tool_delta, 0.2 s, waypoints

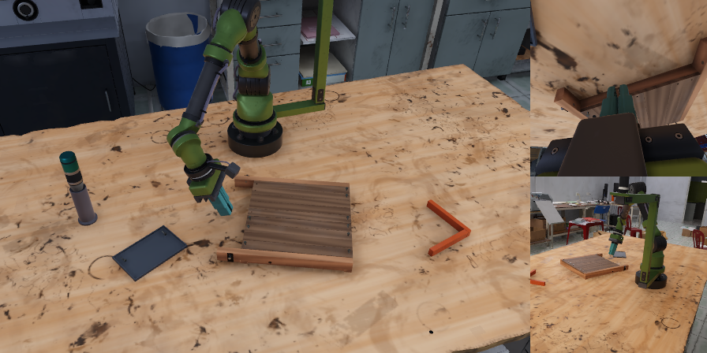R -96 794 840, 36 93 1, 22 -10 97, 6. Camera 857, 0 64 77, 100 0 0

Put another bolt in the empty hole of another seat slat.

R483519506503480488494
